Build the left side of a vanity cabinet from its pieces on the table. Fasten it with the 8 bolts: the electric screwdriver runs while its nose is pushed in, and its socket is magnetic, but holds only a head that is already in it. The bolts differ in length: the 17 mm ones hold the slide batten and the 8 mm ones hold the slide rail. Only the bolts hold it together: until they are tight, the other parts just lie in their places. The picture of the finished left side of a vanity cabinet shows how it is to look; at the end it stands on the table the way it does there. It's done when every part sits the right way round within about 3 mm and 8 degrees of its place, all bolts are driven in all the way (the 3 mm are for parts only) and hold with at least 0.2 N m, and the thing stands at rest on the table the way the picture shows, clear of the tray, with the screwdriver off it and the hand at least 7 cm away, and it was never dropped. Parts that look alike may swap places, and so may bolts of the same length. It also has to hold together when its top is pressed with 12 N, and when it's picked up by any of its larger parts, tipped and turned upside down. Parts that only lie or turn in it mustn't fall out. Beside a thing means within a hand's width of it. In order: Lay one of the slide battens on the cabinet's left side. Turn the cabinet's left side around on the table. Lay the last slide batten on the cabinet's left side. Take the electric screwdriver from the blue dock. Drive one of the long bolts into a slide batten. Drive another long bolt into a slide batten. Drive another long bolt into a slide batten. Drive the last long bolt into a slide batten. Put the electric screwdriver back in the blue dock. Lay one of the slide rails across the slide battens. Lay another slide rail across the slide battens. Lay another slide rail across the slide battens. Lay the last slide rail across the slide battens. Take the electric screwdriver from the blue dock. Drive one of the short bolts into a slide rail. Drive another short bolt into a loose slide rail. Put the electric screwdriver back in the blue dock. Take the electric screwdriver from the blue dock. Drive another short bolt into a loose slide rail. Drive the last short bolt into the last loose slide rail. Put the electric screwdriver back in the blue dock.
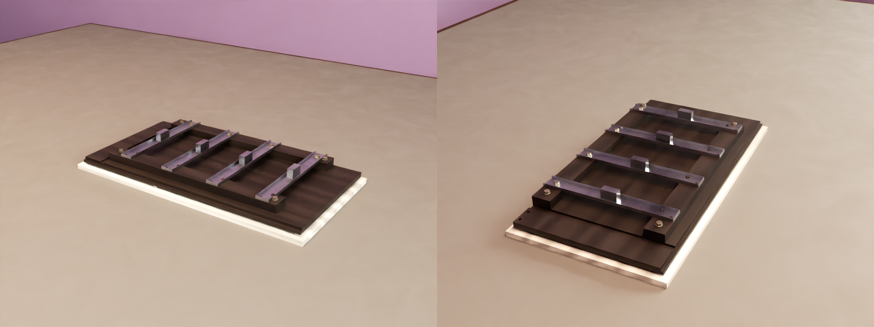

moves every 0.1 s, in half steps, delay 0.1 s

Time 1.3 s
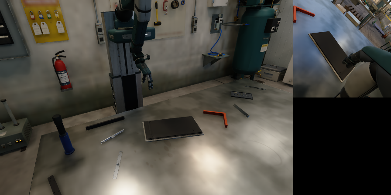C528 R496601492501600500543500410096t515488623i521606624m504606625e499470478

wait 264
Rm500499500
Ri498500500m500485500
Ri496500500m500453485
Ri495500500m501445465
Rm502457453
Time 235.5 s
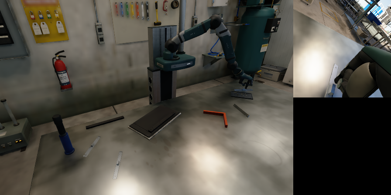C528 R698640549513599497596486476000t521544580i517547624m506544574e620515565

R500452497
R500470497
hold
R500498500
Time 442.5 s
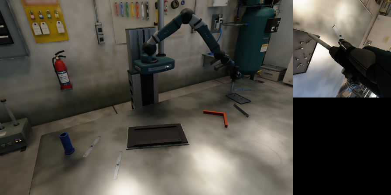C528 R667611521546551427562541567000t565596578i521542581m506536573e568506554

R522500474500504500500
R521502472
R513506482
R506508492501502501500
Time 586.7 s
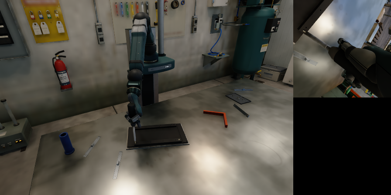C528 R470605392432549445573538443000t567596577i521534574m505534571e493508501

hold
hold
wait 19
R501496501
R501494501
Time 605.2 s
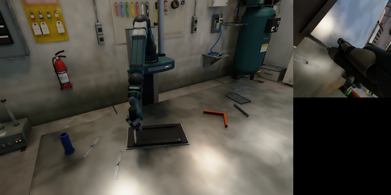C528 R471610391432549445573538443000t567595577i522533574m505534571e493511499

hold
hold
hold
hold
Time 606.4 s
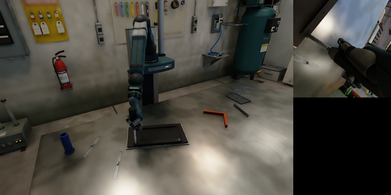C528 R471610391432549445573537443000t567595577i522533574m505534571e493511499

hold
hold
hold
hold
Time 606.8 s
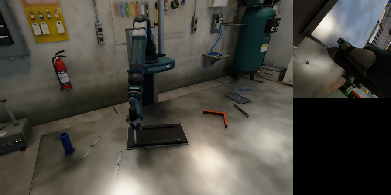C528 R471610391432549445573537443000t567595577i522533574m505534571e493511499

hold
hold
hold
hold
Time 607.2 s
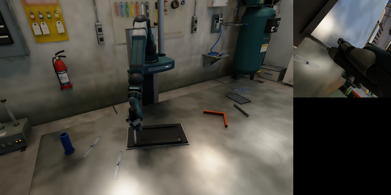C528 R471610391432549445573537443000t567595577i522533574m505534571e493511499

hold
hold
R497500500
R494486500
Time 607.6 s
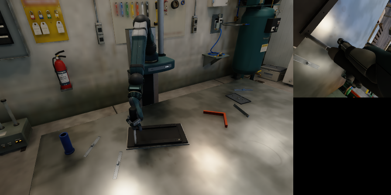C528 R471610391432549445573538443000t567595578i521533574m504534571e493511499

R493482501
R497484503
R498486504
hold
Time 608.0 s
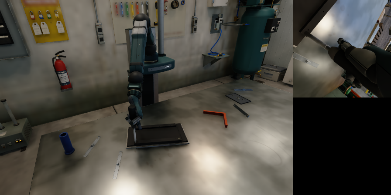C528 R470607392432549445573538443000t568596577i522533574m505534571e493509500

R500494500
hold
hold
hold
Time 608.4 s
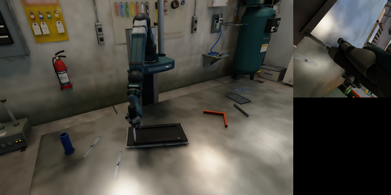C528 R470607392432549445573538443000t568596577i522533574m505534571e493509500

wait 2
R501496501
hold
R501494504
hold
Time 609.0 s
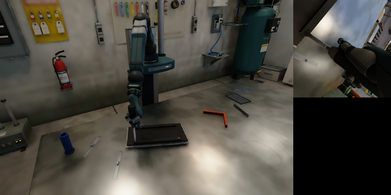C528 R470607392432549445573538443000t568596577i522533574m505534571e493508500

R501494501
hold
hold
hold
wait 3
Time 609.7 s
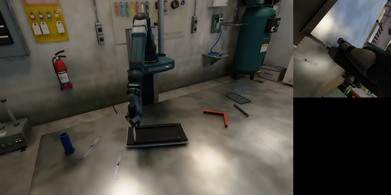C528 R470606392432549445573538443000t568596577i522533574m505534571e493508500

hold
hold
hold
hold
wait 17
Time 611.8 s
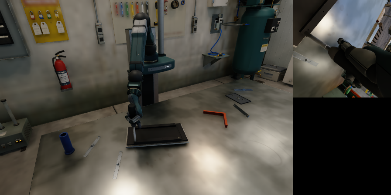C528 R470606392432549445573538443000t568596577i522533574m505534571e493508500

hold
hold
hold
hold
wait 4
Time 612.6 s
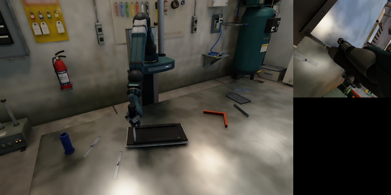C528 R470606392432549445573538443000t568596577i522533574m505534571e493508500

hold
hold
R500496503
R504496502501498501500
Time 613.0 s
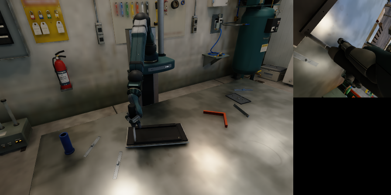C528 R470606392432549445573538443000t568596577i522533574m505534571e493508501

R510494496503494506500
R520494492505486512500
R530496491508480517500
R537498490509476522500
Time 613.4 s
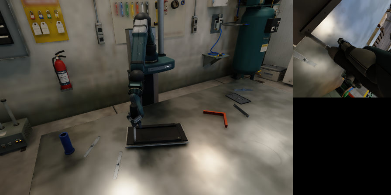C528 R474606390434544439575547453000t567596577i522533574m505534571e495508500

R541500492508472523500
R544500492509472524500
R545502496509472524500
R545504499509470524500
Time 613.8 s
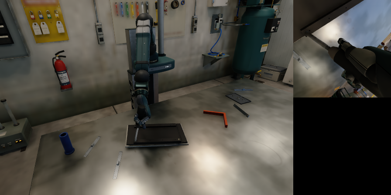C528 R482606388439537430573560468000t567596577i522533574m505534571e498509499

R542506501509470524500
R541506506508472523500
R541508509508472523500
R538510508508472523500
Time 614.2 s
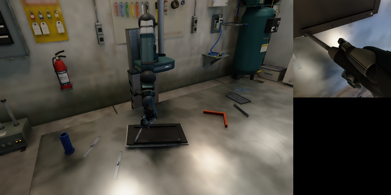C528 R491607388449530419566574486000t567596577i522533574m505534571e501510499

R535512508509474522500
R528512507507478516500
R520508506505484512500
R511502506503492506500
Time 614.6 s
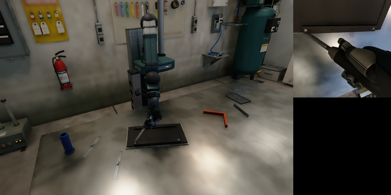C528 R497610390459528413557582500000t567596577i522533574m505534571e504510499

R508496503501496501500
R507490502
R506486503
R504480502
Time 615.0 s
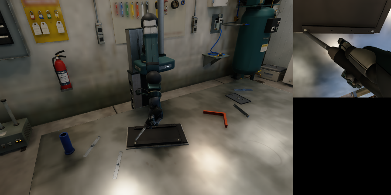C528 R498608390460528413556583500000t567596577i522533574m505534571e504509499

R504476502
R503480500
R503490500
hold
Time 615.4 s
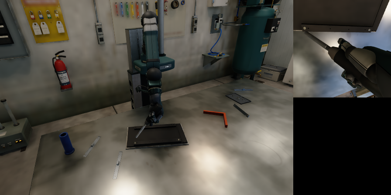C528 R499605390460528413557582500000t567596577i522533574m505534571e504507501

hold
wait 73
R517498501500498500500
R540496501500496497500
R565494502502494496500
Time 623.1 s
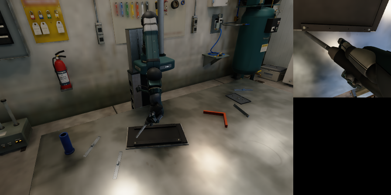C528 R501605390461528412557582501000t567596577i522533574m505534571e506507501

R585494503500492494500
R596494503499490493500
R602494506499490493500
R603494511500490492500
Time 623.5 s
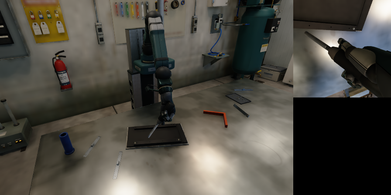C528 R519604390467528410560580503000t567596577i522533574m505534571e513507502

R604496515500490492500
R604498518500490492500
R604498523502490493500
R604498529502490493500
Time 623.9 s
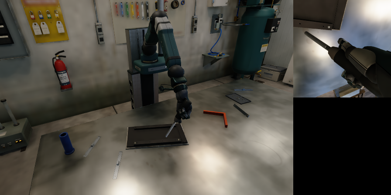C528 R543603393476530408564576508000t567596577i522533574m505534571e521507503

R602498536503490492500
R601500538503490492500
R601498538500490492500
R599496539500490492500
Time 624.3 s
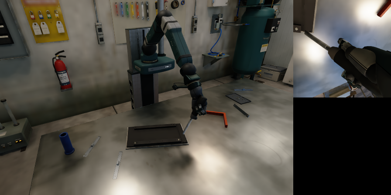C528 R563604400484532407568572513000t567596577i522533574m505534571e529507506

R596494542502490493500
R593492544503490492500
R595492546503490492500
R595492549503490492500
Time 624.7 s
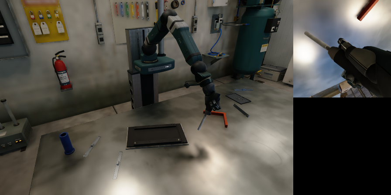C528 R580603407491533406571569517000t567596577i522533574m505534571e536506510

R590494550504490493500
R589496554504490493500
R589496557503490492500
R588496560503490492500
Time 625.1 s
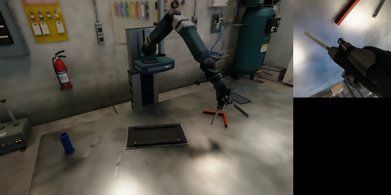C528 R601602419500535406573564524000t567596577i522533574m505534571e542506515

R586496560504490493500
R583498565504490493500
R581498572504488493500
R578496575504490493500
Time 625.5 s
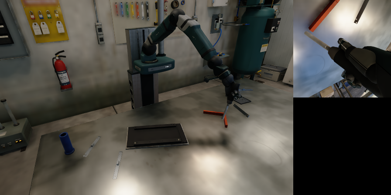C528 R618602432509537408574559531000t567596577i522533574m505534571e549506520

R575494575504490493500
R572498578507490493500
R572500580507490493500
R571502582506490495500
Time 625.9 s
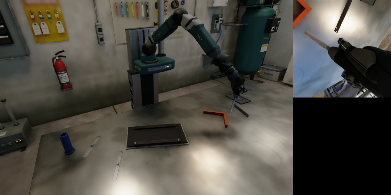C528 R634601447517540410575554538000t567596577i522533574m505534571e554505526

R568502582506488495500
R563500586506490495500
R560498591507490493500
R556496593507490493500
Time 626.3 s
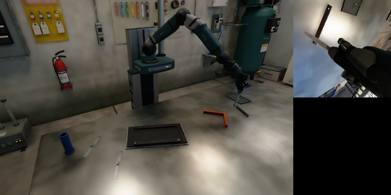C528 R647602464525542413574549545000t567596577i522533574m505534571e559505533

R553498590507490493500
R551500590506490495500
R549500591506490495500
R546498594506490495500
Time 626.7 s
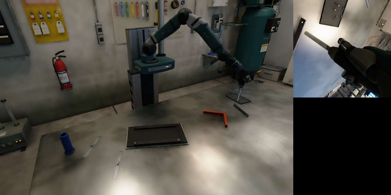C528 R658602482533544417573544552000t567596577i522533574m505534571e562505539

R545496595509490495500
R539498598507490496500
R533500597507490496500
R527512587507490496500
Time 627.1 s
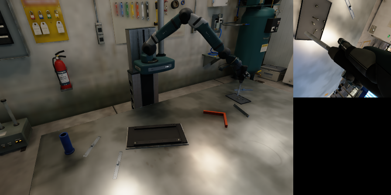C528 R667602501540547421570539559000t567596577i522533573m505534571e565505547

R520528574507492496500i500501491
R511542550
R505544526
R501530510
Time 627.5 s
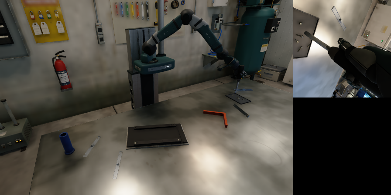C528 R669609511544548424569536563000t567596577i522533573m505534571e569508550

hold
hold
hold
hold
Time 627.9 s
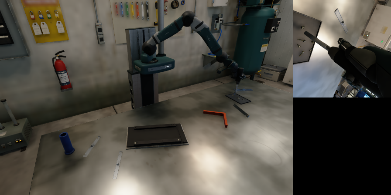C528 R670611512544548424569536563000t567596577i522533573m505534571e570509550

hold
hold
R499498501501500501500
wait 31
R501500501
R507500490
R512500475500502500500
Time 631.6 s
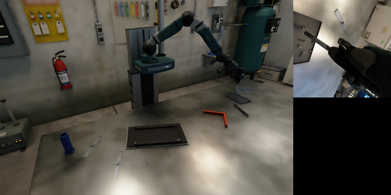C528 R670611511544548424569536563000t567596577i522533573m505534571e570510549

R511506476500504500500
R505514487
R501516499
R500510503
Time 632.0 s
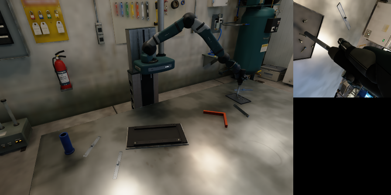C528 R672614507543548423570536562000t567596577i522533573m505534571e572513548

R500506503
R499506501
R499504501
hold
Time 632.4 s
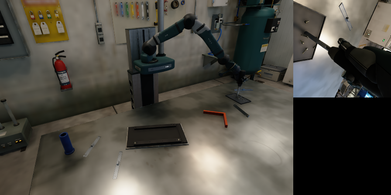C528 R672615508543548424570536562000t567596577i521533573m505534571e572514548

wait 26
R499502499
R500494497
R502484493
R506486492501502499500
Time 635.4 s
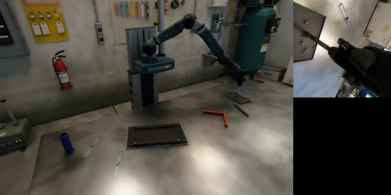C528 R672614507542548423570536562000t567596577i521533573m505534571e572513548

R509494492
R509504495
R504504499
R500502511501498501500
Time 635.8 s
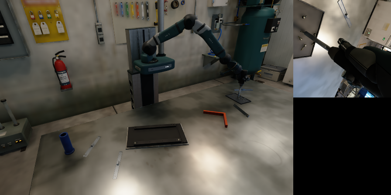C528 R673614505542549423571536561000t567596577i521533573m505534571e572514547

R501502521500496500500
R502500526500496500500
R500498527500496500500
R499496523
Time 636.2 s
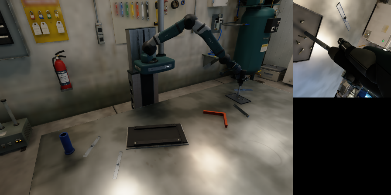C528 R674614510544549424569536563000t567596577i521533573m505534571e572514549

R502498517501498501500
R502498511501498501500
R501498510
R498496507
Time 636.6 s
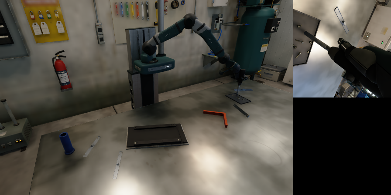C528 R674614513545549425568536564000t567596577i521533573m505534571e572513550

R498492504
R499486501
R496482504
R490486515500498500500
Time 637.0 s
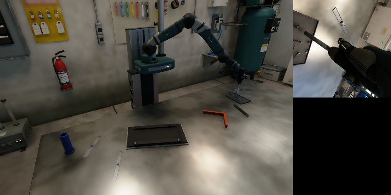C528 R674612513545549425568536564000t567596577i521533573m505534571e571512550

R482492528
R481496529501496501500
R482498525
R488500517
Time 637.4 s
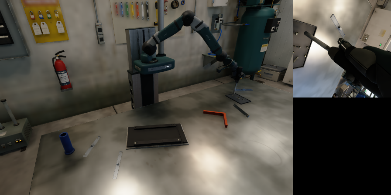C528 R670611518546549426566536566000t567596577i522533573m505534571e570508552

hold
hold
R500498500500500500500
hold
